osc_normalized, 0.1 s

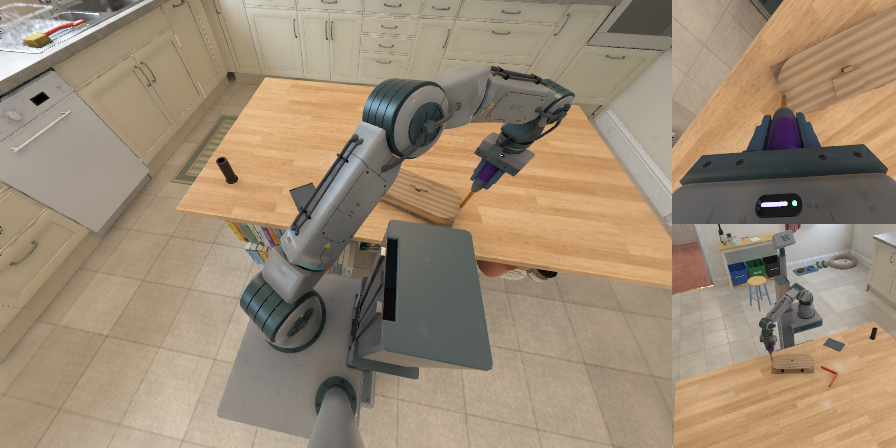R -401 -430 188, 0 0 -100, 76 -65 0, 34. Base. Head -80 58. Camera -65 82 668, 9 -52 -85, -99 -17 0

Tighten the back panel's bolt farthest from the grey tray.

[0.000, 0.003, 0.000, -0.001, 0.001, -0.194, 0.56, 0.000, 0.000, 0.000, 0.000, 0.000]
